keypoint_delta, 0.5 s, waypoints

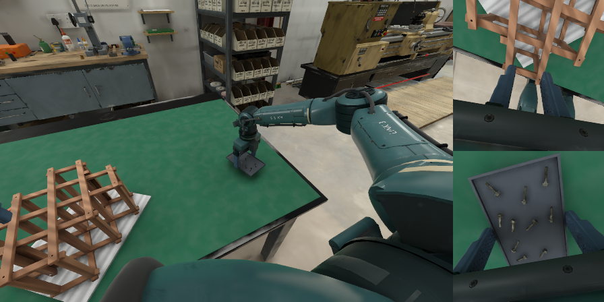R 81 509 508, 0 100 0, 74 -1 67, 96. L -419 287 130, 0 100 1, 82 0 58, 34. Base. Head -25 42. Camera 559, 0 67 74, 100 0 0

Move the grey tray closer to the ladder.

R449499377561499475439500525 L500500499500500501500500501 B500500500
